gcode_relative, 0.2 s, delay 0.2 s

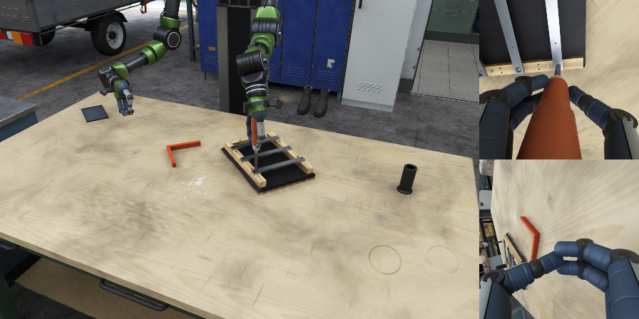R 611 -191 90, 46 64 -62, -20 -60 -77, 0, tips 0 -4 129, 12 4 130, -12 3 130. L 754 405 164, 0 0 -100, 79 61 0, 19, tips 0 17 144, 12 -20 146, -12 -19 146. Base. Camera 1759 776 764, -78 -33 -53, -39 92 0

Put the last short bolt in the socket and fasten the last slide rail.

T2 G91 G1 X0.6 Y-0.2 Z-2.6 A0.0 B0.0 C0.0 S4.5
